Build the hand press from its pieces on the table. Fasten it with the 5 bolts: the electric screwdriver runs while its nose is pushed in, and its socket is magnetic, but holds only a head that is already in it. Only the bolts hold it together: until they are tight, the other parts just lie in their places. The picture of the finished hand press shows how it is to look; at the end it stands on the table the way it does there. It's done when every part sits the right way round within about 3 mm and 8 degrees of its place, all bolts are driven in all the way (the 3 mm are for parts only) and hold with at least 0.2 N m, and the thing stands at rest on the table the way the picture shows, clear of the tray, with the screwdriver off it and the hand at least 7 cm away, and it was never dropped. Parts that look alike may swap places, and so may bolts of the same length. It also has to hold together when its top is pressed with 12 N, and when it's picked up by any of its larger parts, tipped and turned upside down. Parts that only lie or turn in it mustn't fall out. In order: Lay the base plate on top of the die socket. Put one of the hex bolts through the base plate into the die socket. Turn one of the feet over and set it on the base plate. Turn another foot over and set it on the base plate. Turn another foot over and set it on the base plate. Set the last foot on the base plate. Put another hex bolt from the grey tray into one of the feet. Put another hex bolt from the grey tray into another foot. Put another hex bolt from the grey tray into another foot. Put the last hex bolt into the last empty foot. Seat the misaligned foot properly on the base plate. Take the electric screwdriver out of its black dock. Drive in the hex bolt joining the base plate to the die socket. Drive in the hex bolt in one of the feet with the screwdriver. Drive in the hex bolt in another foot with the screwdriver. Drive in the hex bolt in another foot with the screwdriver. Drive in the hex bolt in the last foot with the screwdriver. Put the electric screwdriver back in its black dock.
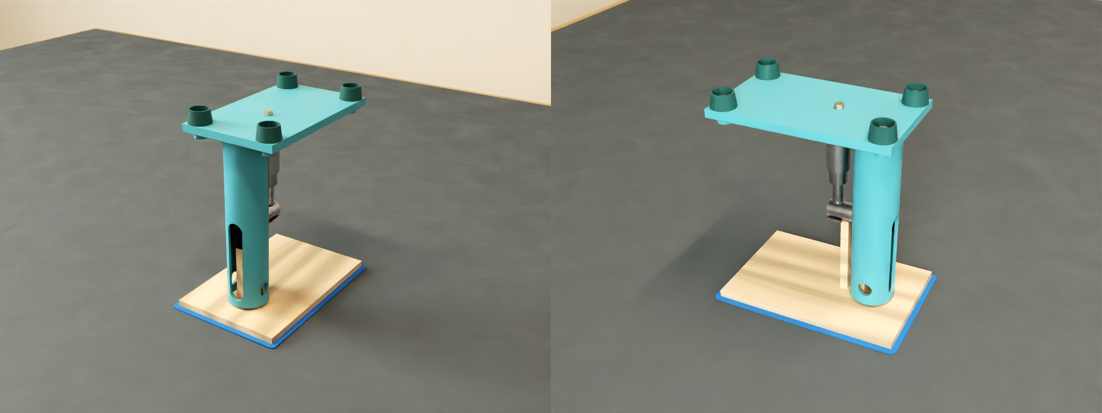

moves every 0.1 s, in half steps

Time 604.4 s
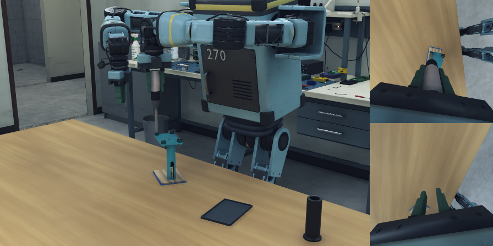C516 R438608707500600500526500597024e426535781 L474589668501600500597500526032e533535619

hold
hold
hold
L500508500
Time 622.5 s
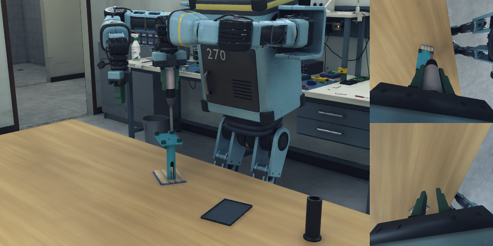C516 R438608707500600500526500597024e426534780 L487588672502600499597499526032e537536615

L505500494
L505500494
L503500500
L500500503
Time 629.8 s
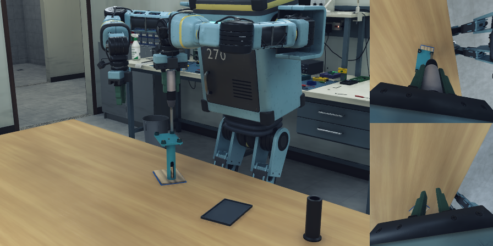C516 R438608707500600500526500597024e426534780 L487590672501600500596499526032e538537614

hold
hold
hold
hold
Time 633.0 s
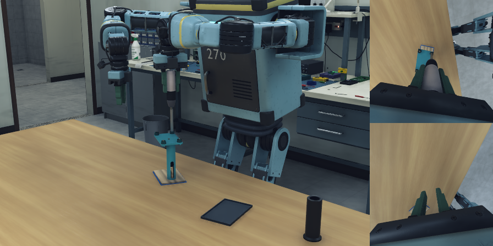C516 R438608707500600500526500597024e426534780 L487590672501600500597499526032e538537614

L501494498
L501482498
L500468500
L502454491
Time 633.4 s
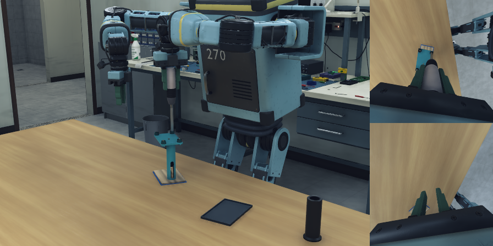C516 R438608707500600500526500597024e426534781 L487586671501600500596499526032e538535614

L506458479
L511472456
L519486429
L523500414
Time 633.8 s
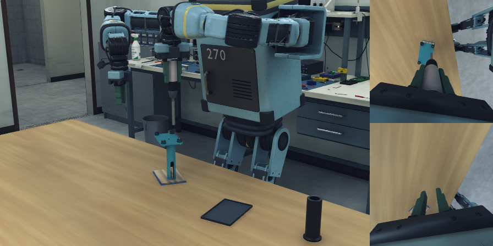C516 R438608707500600500526500597024e426534781 L490580662501600500597499526032e544533609

L524510413
L521514423
L518514441
L511510463
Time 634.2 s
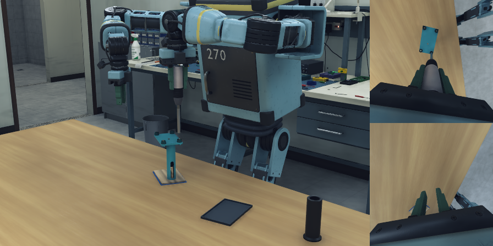C516 R438608707500600500526500597024e426534781 L494583646501600500597499526032e556536600

L505504484
hold
hold
hold
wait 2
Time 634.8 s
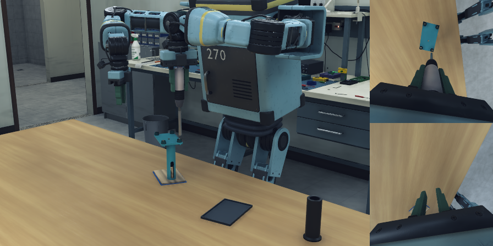C516 R438608707500600500526500597024e426534781 L495583644501600500597499526032e557536600

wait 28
L500500503
L498504506
L497508510
L496508512
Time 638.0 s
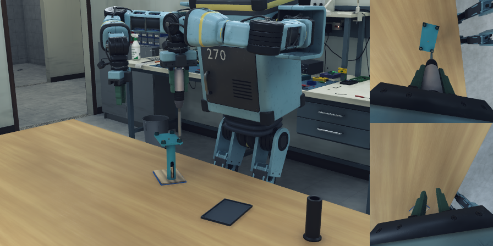C516 R438608707500600500526500597024e426534780 L495585645501600500597499526032e557537600

L497508510
L499510504
L502510501
L500506500
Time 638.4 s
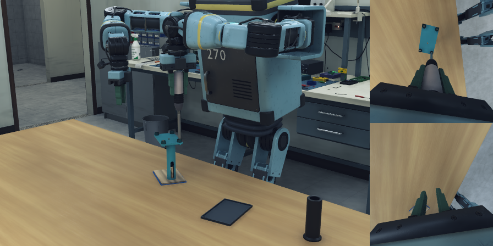C516 R438608707500600500526500597024e426534780 L494587646501600500597499526032e556538600

hold
L500502500
hold
hold
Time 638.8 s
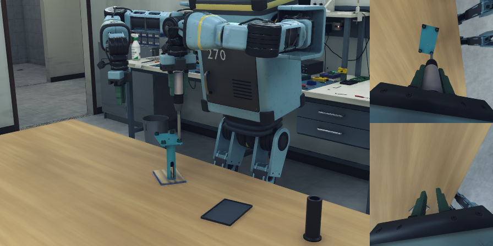C516 R438609707500600500526500597024e426534780 L494587646501600500597499526032e556538600

hold
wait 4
L501500498
L501498498
hold
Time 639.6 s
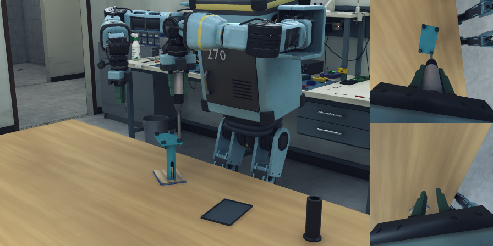C516 R438609707500600500526500597024e426534780 L494587646501600500597499526032e556538600

hold
L502498501
hold
L502498501
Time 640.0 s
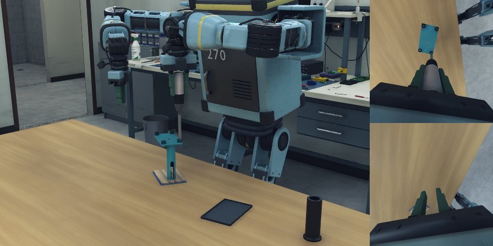C516 R438608707500600500526500597024e426534780 L495587646501600500597499526032e556538600

L502498501
L502500501
L500500500500508500500
L500500500500524500500
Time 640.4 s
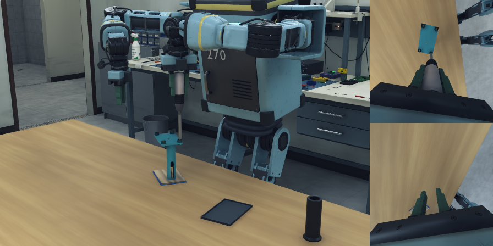C516 R438608707500600500526500597024e426534780 L495588646501600500597500524032e556538600

L500500500500534500500e501494498
L500500500500536500500
L500500500500536500500
L500500500500538500500
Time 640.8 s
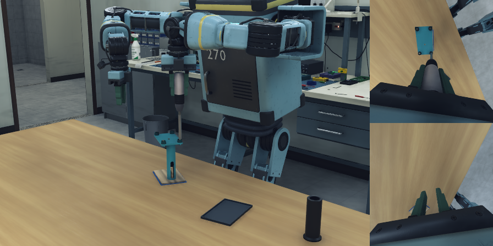C516 R438609707500600500526500597024e426534780 L495588646500600499600500502032e556538600

L500500500500538500500
L500498500500536500500
L499498502500536500500
L499498502500536500500
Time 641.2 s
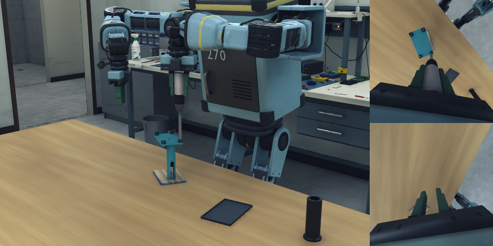C516 R438608707500600500526500597024e426534780 L495588646500600499596500474032e556538600

hold
L498498499500490500500
L498498499500470500500
L498498499500464500500
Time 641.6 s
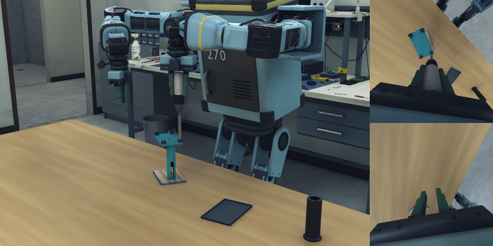C516 R438608707500600500526500597024e426534781 L495588646500600499596500472032e556539600

L498498499500462500500
L498498499500462500500e499492502
L497498500500462500500
L497498500500464500500
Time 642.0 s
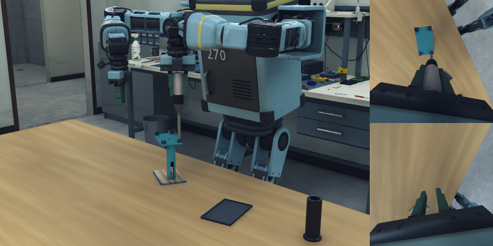C516 R438608707500600500526500597024e426534781 L494588646500600499600500500032e556538600

L500500500500464500500
L501498498500464500500
L501498498500472500500
L502498501500486500500
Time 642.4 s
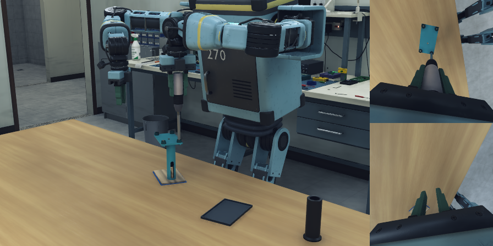C516 R438608707500600500526500597024e426534780 L494588646501600500597500525032e556538600

L502498501
L502498501
L503498500
hold
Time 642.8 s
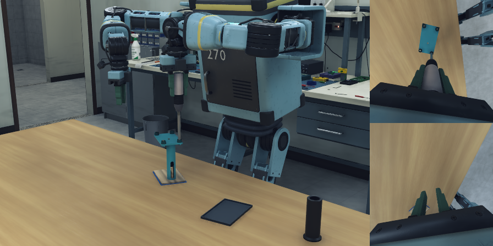C516 R438608707500600500526500597024e426534780 L494588646501600499596500526032e556538600

hold
L499500502
hold
L500502500
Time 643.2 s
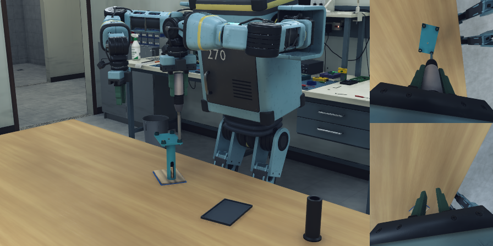C516 R438608707500600500526500597024e426534780 L494588646501600499597499526032e556538600

hold
hold
hold
hold
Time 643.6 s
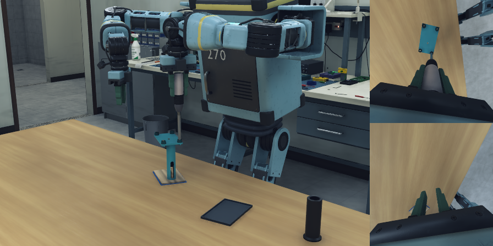C516 R438609707500600500526500597024e426534780 L494588646501600500597500526032e556538600

hold
hold
hold
hold
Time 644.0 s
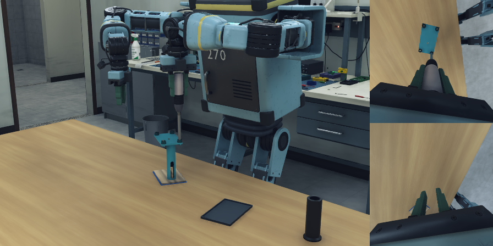C516 R438609707500600500526500597024e426534780 L494588646501600500597500526032e556538600

hold
hold
hold
hold
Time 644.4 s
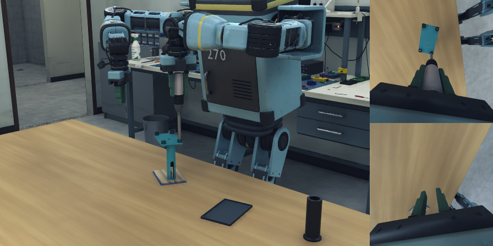C516 R438609707500600500526500597024e426534780 L494588646501600500597500526032e556538600

hold
hold
hold
hold
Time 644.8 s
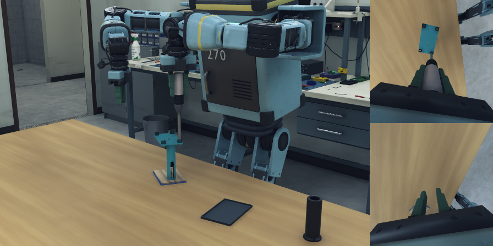C516 R438608707500600500526500597024e426534780 L494588646501600500597500526032e556538600

hold
hold
hold
hold
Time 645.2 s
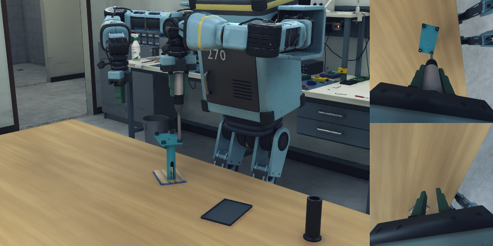C516 R438608707500600500526500597024e426534780 L494588646501600500597500526032e556538600

L502500501
L502500504
L501500506
hold
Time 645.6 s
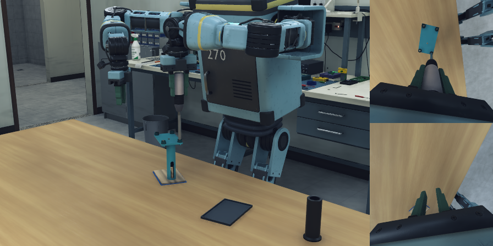C516 R438608707500600500526500597024e426534780 L495588647501600499597500526032e556538600

L497500498
L495500494
hold
L501500498
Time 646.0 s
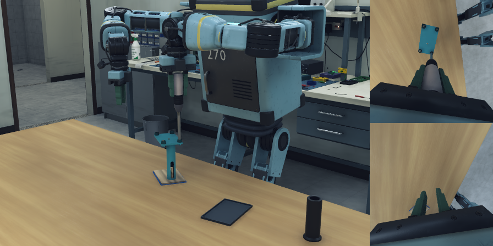C516 R438608707500600500526500597024e426534780 L494588646501600500597499526032e555538601

L504500501
L507500500
hold
L502498501
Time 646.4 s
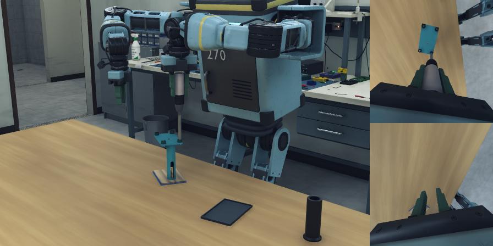C516 R438608707500600500526500597024e426534781 L495588646500600500597500526032e557538600

L496498502
L495500504
L496500502
L498498499
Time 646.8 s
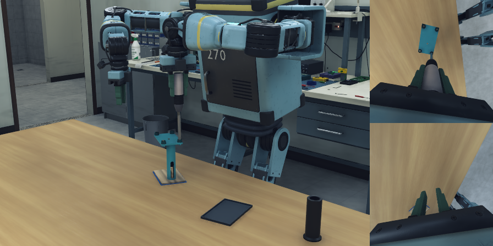C516 R438608707500600500526500597024e426534781 L494588647501600499597499526032e555538601

L501498496
L503498492
hold
L502500501
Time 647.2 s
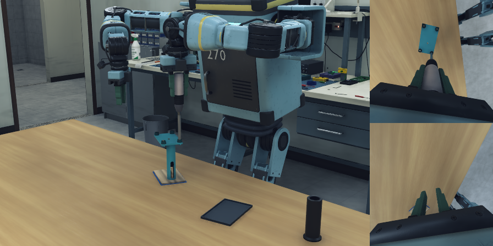C516 R438608707500600500526500597024e426534780 L495588646500600500597500526032e556539600

L499500504
hold
hold
hold
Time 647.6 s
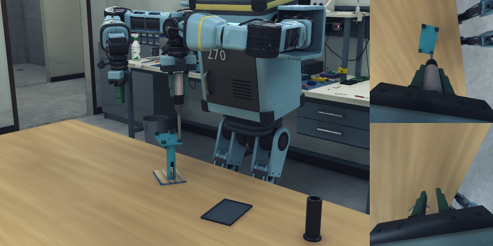C516 R438608707500600500526500597024e426534780 L494588646501600500597499526032e556538600

L501502498
hold
hold
hold
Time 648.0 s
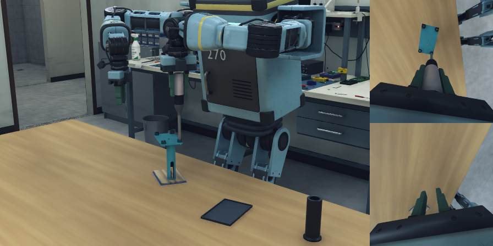C516 R438608707500600500526500597024e426534780 L495588646500600500597500526032e556539600

hold
hold
hold
hold
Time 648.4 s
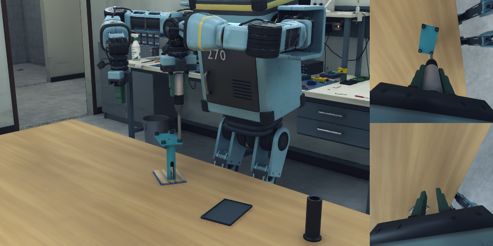C516 R438609707500600500526500597024e426534780 L495588646500600500597500526032e556539600

hold
hold
hold
hold
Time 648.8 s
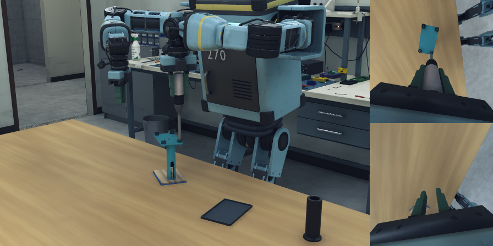C516 R438609707500600500526500597024e426534780 L495588646500600500597500526032e556539600

hold
L500508500
L500510500
L500510500
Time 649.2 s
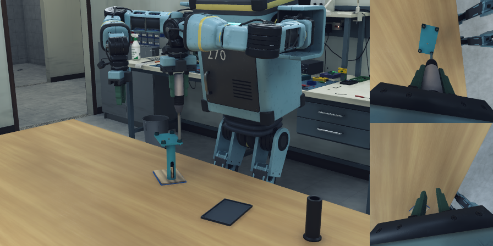C516 R438608707500600500526500597024e426534780 L495589646500600500597500526032e556539600

hold
hold
hold
hold
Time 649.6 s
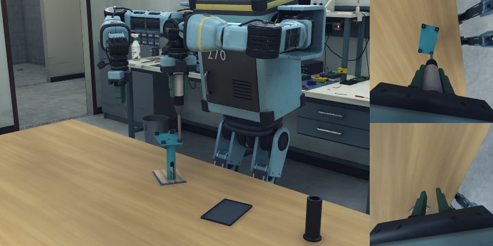C516 R438609707500600500526500597024e426534780 L494589646500600500597500526032e556539600

hold
L501508498
hold
hold
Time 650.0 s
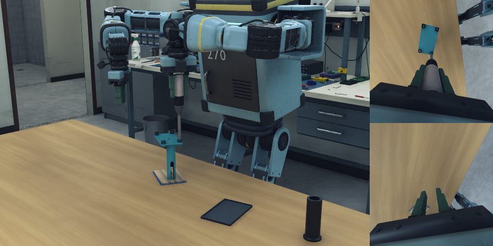C516 R438609707500600500526500597024e426534780 L495589646500600500597500526032e556539600

hold
hold
L500508500
hold
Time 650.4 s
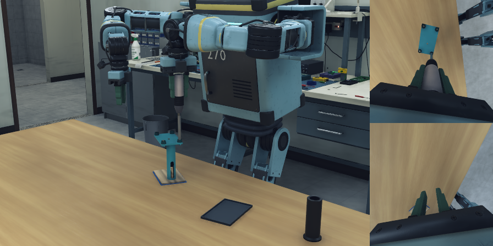C516 R438608707500600500526500597024e426534780 L495589646500600500597500526032e556539600

hold
hold
hold
L501508498
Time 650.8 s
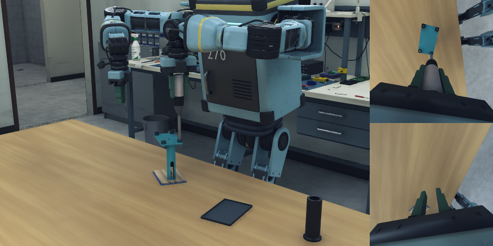C516 R438608707500600500526500597024e426534780 L495589646500600500597500526032e556539600

hold
hold
hold
hold
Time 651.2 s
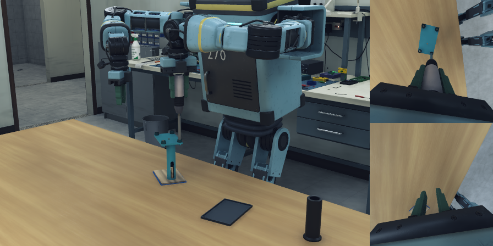C516 R438608707500600500526500597024e426534780 L495589646500600500597500526032e556539600

L500508500
hold
hold
hold
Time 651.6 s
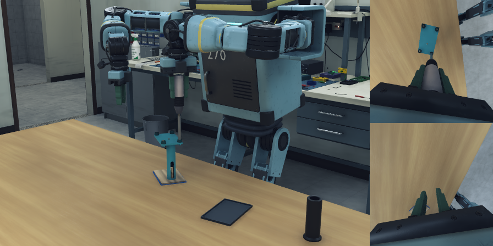C516 R438608707500600500526500597024e426534780 L495590646500600500597500526032e556539600

L501508498
hold
hold
hold
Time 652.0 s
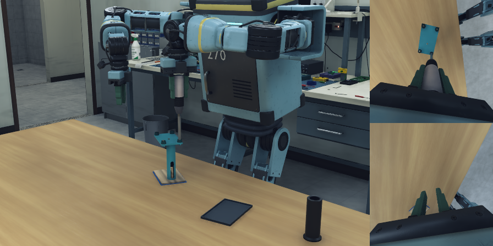C516 R438608707500600500526500597024e426534780 L495590646500600500597500526032e556540600

L500508500
hold
hold
hold
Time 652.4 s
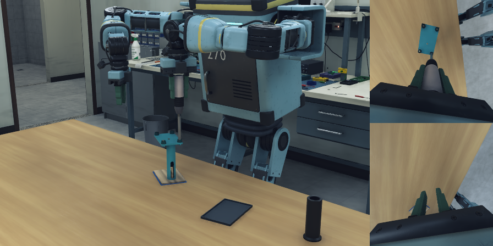C516 R438608707500600500526500597024e426534780 L495590646500600500597500526032e556540600

L501508498
hold
hold
hold
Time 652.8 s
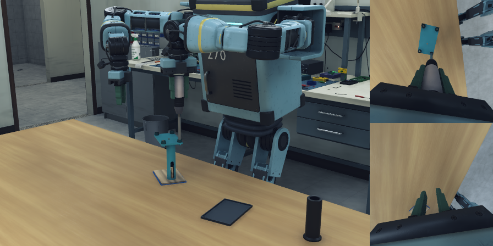C516 R438608707500600500526500597024e426534780 L495590646500600500597500526032e556540600

L500508500
hold
hold
hold
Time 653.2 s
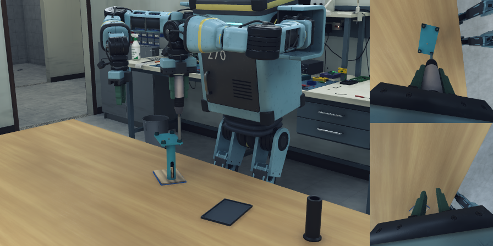C516 R438608707500600500526500597024e426534780 L495590646500600500596500526032e556540600

hold
hold
hold
hold
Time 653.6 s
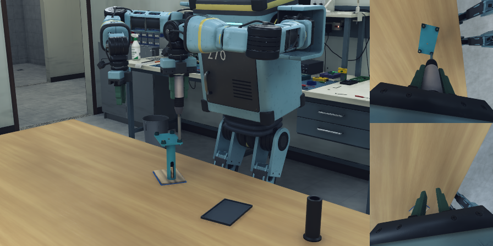C516 R438608707500600500526500597024e426534780 L495590646500600500596500526032e556540600

hold
hold
hold
hold
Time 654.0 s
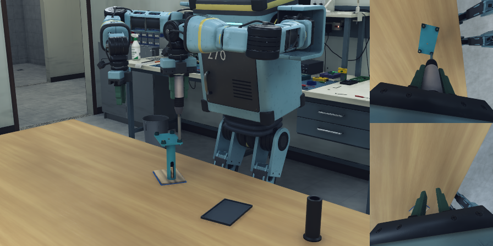C516 R438608707500600500526500597024e426534780 L495590646500600500596500526032e556540600

hold
hold
hold
hold
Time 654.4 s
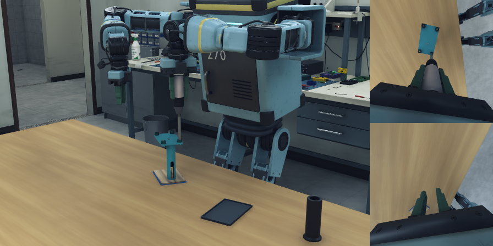C516 R438608707500600500526500597024e426534780 L495590646500600500596500526032e556540600

hold
hold
hold
hold
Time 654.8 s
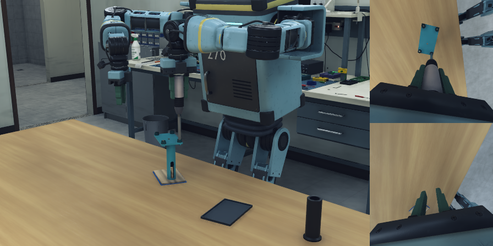C516 R438608707500600500526500597024e426534780 L495590646500600500596500526032e556540600

hold
hold
hold
hold
